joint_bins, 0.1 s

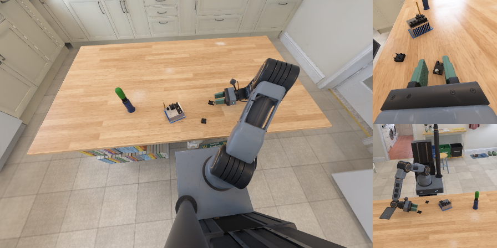R joints 33 52 97 58 89 27, 474 -82 51, 10 95 -29, 99 -11 1, 35. Torso joints 405. Base. Camera 4 159 654, 47 -5 -88, -11 -99 0

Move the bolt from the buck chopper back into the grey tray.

128 128 128 128 128 128 119 128 128 128 128
